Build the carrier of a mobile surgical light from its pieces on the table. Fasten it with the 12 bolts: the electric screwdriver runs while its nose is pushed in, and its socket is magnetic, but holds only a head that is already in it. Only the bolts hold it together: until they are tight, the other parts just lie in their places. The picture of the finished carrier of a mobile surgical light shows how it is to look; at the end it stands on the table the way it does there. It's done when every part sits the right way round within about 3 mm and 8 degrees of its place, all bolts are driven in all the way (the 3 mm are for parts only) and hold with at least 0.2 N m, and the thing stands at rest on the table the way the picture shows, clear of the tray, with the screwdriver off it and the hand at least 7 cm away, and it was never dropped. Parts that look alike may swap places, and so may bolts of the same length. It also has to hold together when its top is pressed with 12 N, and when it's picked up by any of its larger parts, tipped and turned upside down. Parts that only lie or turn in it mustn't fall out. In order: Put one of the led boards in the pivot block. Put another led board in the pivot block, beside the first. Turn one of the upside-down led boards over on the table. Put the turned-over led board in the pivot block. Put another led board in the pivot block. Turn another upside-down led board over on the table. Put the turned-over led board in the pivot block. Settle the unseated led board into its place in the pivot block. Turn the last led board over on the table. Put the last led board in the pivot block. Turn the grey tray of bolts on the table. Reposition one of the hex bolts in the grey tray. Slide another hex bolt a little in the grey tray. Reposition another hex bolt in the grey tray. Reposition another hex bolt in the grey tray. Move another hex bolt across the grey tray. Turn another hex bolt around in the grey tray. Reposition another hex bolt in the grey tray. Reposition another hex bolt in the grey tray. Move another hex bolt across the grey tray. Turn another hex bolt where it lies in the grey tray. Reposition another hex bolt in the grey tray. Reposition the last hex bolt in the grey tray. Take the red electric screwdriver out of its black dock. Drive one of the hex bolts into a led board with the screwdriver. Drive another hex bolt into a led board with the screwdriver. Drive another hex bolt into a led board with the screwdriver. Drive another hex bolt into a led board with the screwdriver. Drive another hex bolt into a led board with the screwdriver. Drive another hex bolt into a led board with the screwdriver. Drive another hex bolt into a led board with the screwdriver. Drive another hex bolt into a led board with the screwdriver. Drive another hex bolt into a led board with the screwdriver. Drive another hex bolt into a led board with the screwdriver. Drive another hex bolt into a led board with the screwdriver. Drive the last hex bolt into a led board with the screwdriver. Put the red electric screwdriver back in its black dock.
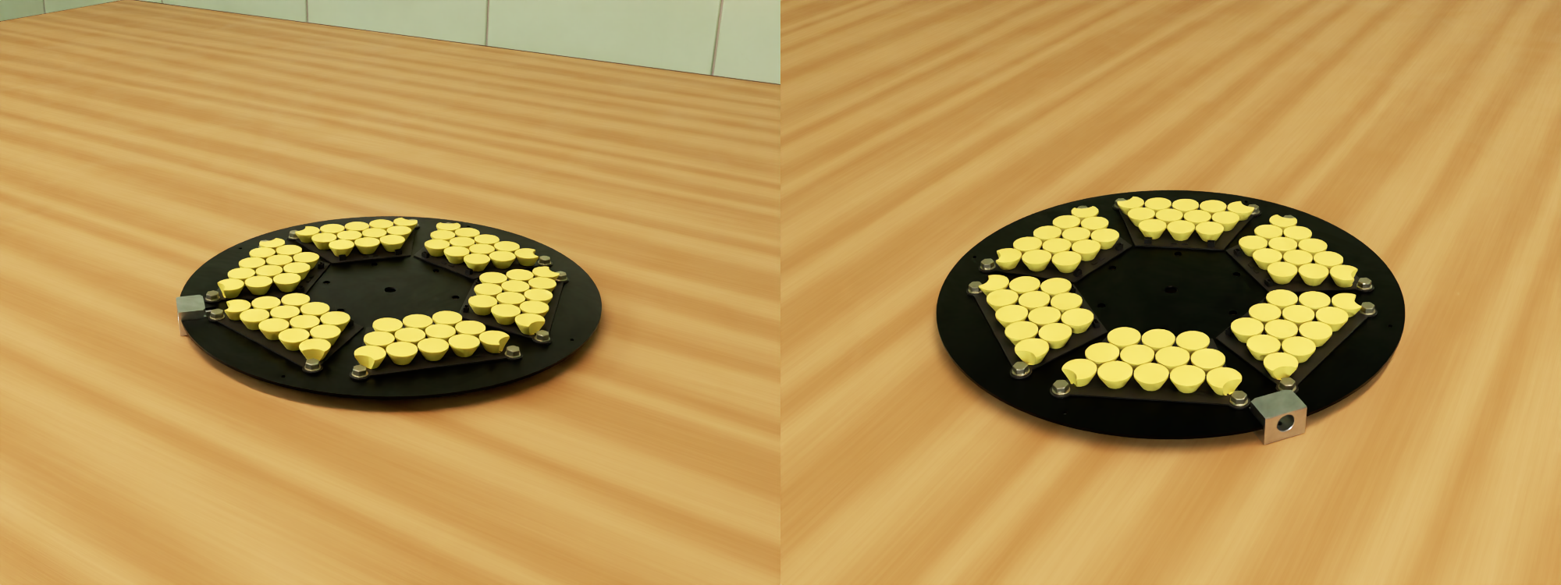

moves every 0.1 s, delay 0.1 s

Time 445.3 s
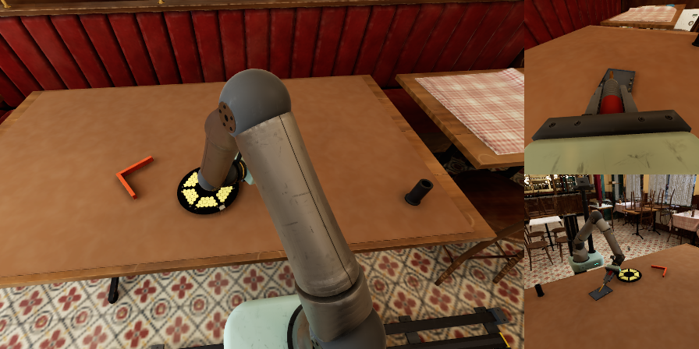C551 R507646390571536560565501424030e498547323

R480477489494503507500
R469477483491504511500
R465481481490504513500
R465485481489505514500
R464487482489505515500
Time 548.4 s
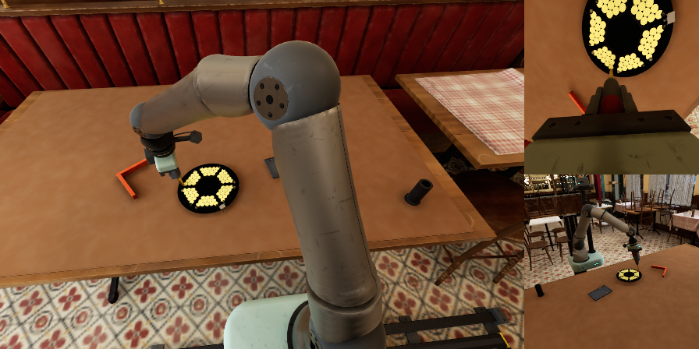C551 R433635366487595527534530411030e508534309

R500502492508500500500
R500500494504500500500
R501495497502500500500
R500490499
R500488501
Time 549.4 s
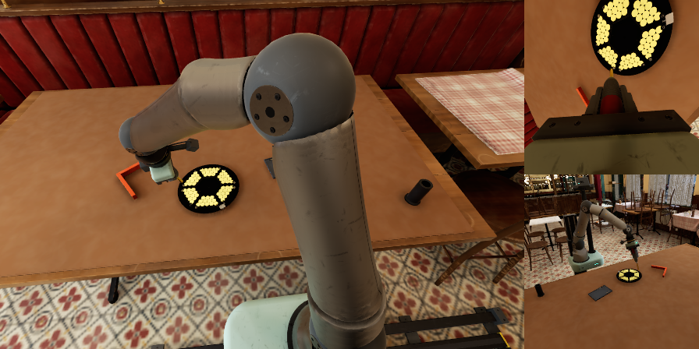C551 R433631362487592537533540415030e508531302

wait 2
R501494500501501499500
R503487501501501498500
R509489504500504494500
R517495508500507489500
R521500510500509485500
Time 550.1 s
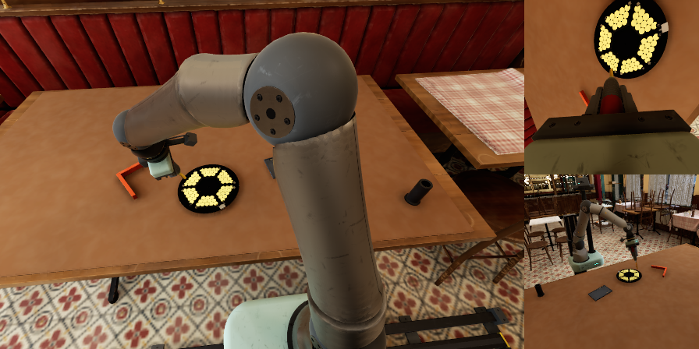C551 R437627364498592538532537413030e507531302

R523501511499509484500
R522503513499509485500
R522504514499509485500
R521505514499509485500
R522505515499509485500
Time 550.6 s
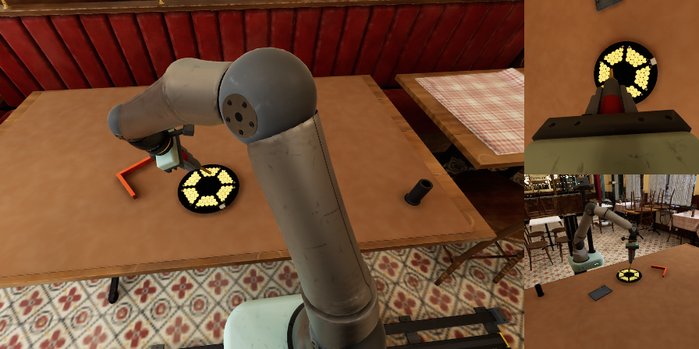C551 R450629371531589534525527407030e500537309

R523506515498509485500
R524507515498509485500
R526508516498509485500
R526508516497509485500
R527509517497509485500
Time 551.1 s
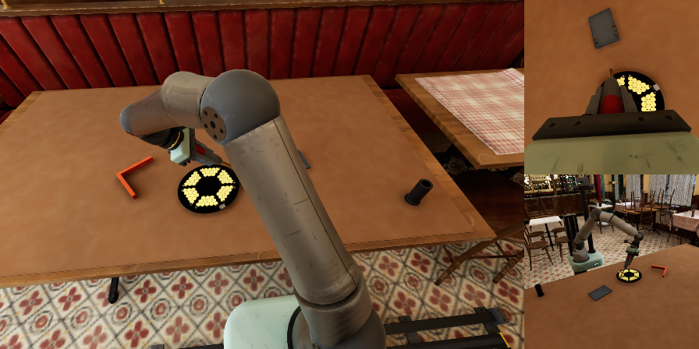C551 R463633380560577522515516402030e492548319

R528510517497509485500
R529510518496509486500
R529512519496509486500
R530512519496509485500
R530512519496508485500
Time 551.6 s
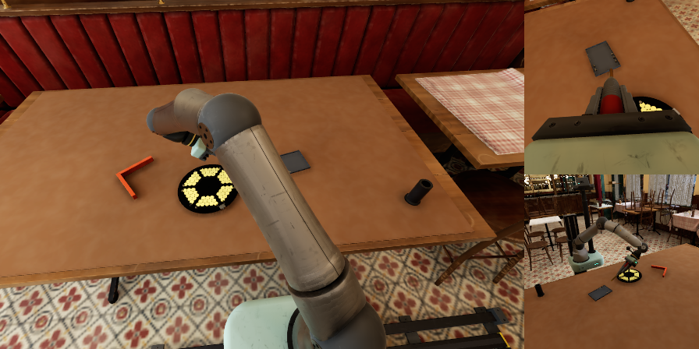C551 R479639391582558504500507400030e486564330

R531513519496508486500
R531516518495508487500
R522518512496506491500
R509517505
R501510500500500499500
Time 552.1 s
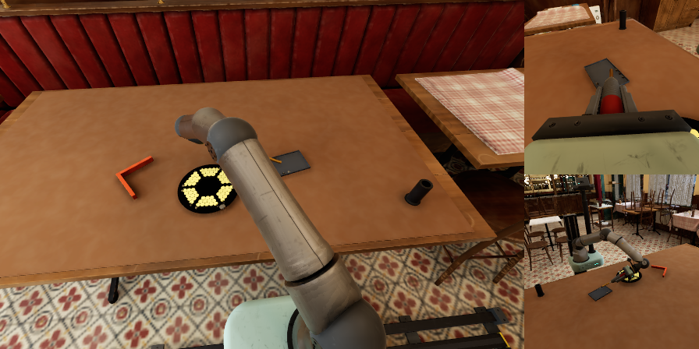C551 R492648398591541490489501401030e485581340

R500504500
hold
hold
hold
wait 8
R502500497
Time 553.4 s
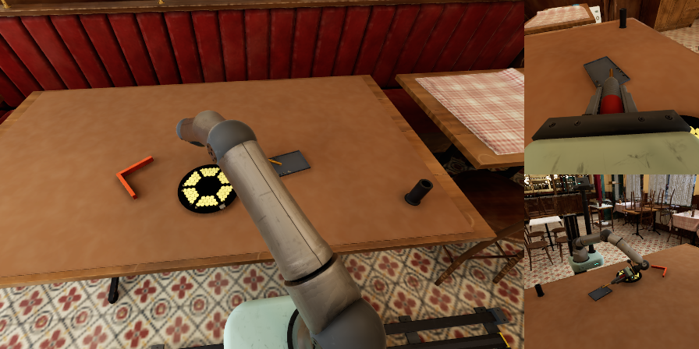C551 R492650398591541490489501401030e485582340

R505500493
R508502490
R510504488
R509505490
R506507494
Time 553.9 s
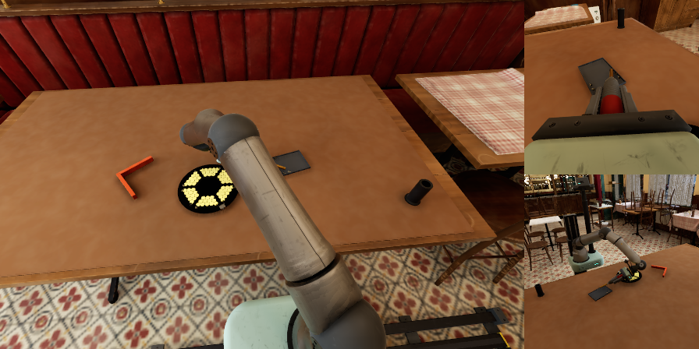C551 R496651393591541490489501401030e486577339

R506506499
R510503502
R513500503
R513499504
R513500505
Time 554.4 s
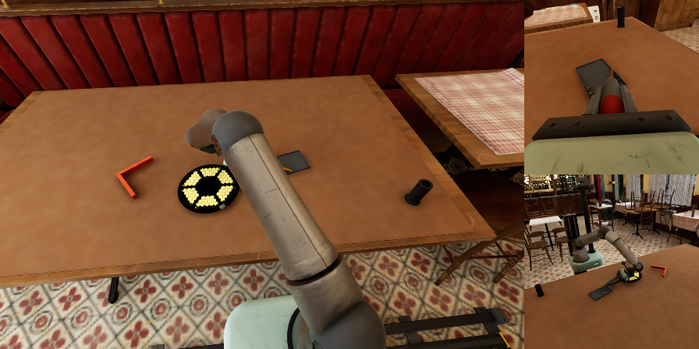C551 R502653394591541490489501401030e489576340

R514500506
R514499505e510499505
R513499505
R513500505
R513500505
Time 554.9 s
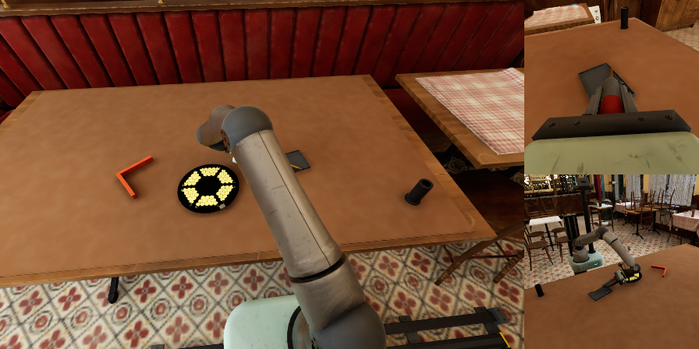C551 R509653397591541490489501401030e493575342

R513500505
R513499504
R508499500500498500500
R501500495500494500500
R497501490500492499500
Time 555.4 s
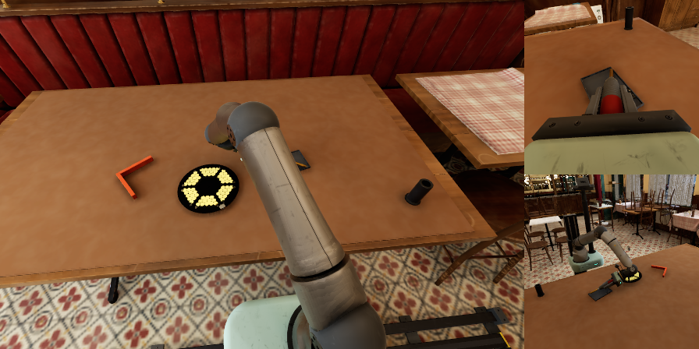C551 R514653398591541495494501400030e495572341

R498501489500492499500
R499501491500495500500
R500500495499499501500
R503501498
R506501500
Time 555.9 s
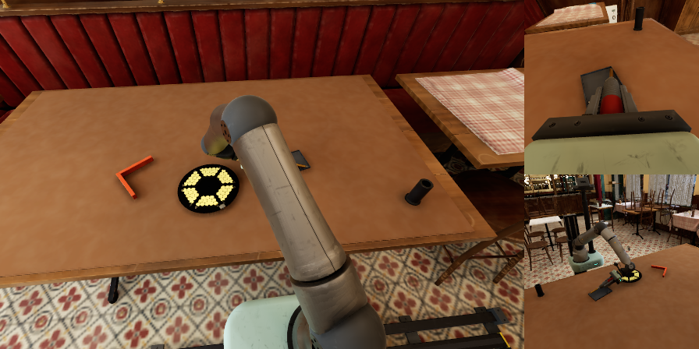C551 R514653395591540505505502400030e494567338

R508501500
R507502500
R507503499
R508504499
hold
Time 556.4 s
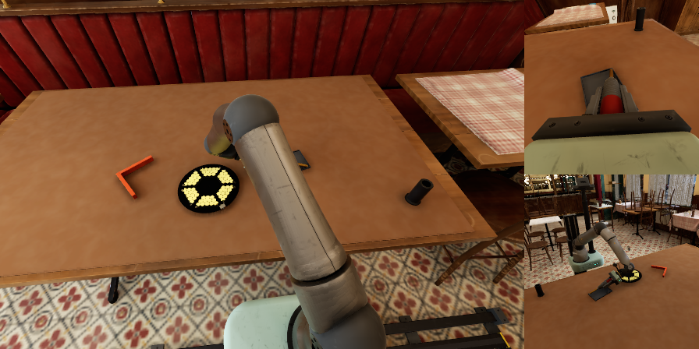C551 R516654396592540505505502400030e495567338

R506503498
hold
hold
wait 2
R503501499
R499499499
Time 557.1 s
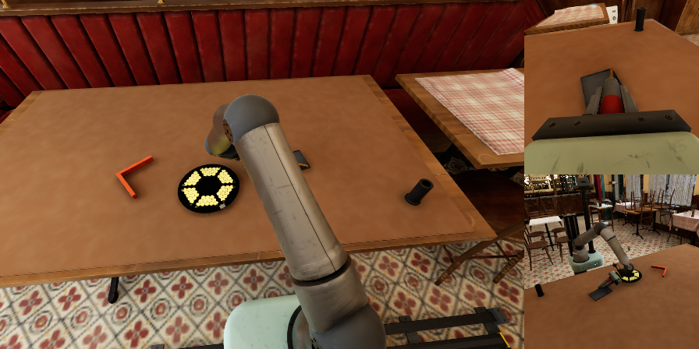C551 R516654396592540505505502400030e495567338

R497497500
R495494500
R489491501
R482490503
R480492504
